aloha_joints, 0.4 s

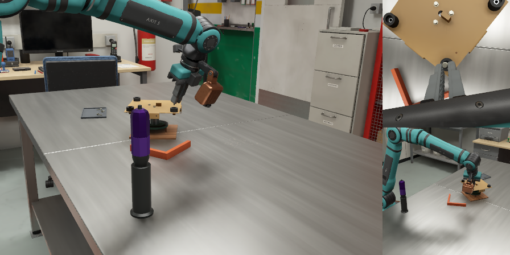R joints -11 14 91 26 80 76, 750 231 136, -14 41 -90, 95 32 0, 8. Base. Camera 198 -794 398, 49 82 -29, 86 -51 2
[-0.191, 0.250, 1.591, 0.456, 1.388, 1.327, 0.07, 0.000, 0.000, 0.000]

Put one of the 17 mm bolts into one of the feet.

[-0.188, 0.253, 1.596, 0.456, 1.383, 1.321, 0.00, 0.000, 0.000, 0.000]
